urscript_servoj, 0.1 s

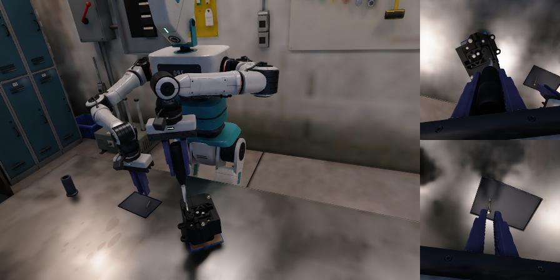R joints 75 9 -83 72 -101 93 -124, 485 -18 74, -9 -1 -100, 10 -100 0, 14. L joints 100 33 -88 76 -83 100 -111, 540 202 254, -1 0 -100, 42 -91 -1, 33. Torso joints 347. Base. Camera 1073 581 703, -78 -40 -48, -41 91 -9
servoj([1.3172, 0.1625, -1.4447, 1.2617, -1.7603, 1.6244, -2.1557]) # right
rq_move(227) # right
servoj([1.7537, 0.5734, -1.5384, 1.3248, -1.4399, 1.7448, -1.9393]) # left
rq_move(190) # left
set_torso([0.347])
set_base([0.000, 0.000, 0.0000])

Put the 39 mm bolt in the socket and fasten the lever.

servoj([1.3170, 0.1632, -1.4447, 1.2629, -1.7604, 1.6243, -2.1553]) # right
servoj([1.7513, 0.5761, -1.5377, 1.3313, -1.4404, 1.7420, -1.9351]) # left
rq_move(254) # left
set_base([0.000, 0.000, 0.0001])
